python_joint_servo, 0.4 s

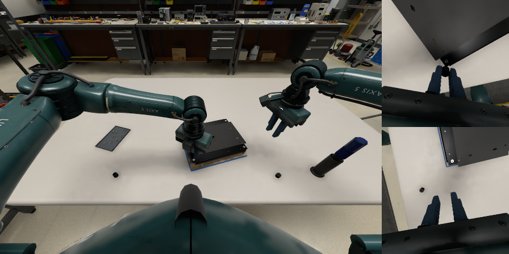R joints 100 61 -102 104 -86 86 -63, 449 -299 931, 0 0 -100, 96 28 0, 23. L joints 91 13 -103 100 -92 77 57, 396 -8 857, 0 0 -100, -49 -87 0, 16. Torso joints 358. Base. Head 0 45. Camera 110 0 1288, 71 0 -71, 0 -100 0
right.servo_j([1.753, 1.057, -1.786, 1.823, -1.501, 1.494, -1.097])
right.gripper.move(0.023)
left.servo_j([1.587, 0.235, -1.803, 1.738, -1.599, 1.345, 0.996])
left.gripper.move(0.016)
torso.move(0.358)
base.move(0.000, 0.000, 0.000)
head.move(0.000, 0.786)

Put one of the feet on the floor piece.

right.servo_j([1.753, 1.056, -1.786, 1.822, -1.501, 1.495, -1.096])
left.servo_j([1.568, 0.218, -1.813, 1.703, -1.611, 1.332, 0.982])
left.gripper.move(0.000)
head.move(0.002, 0.786)
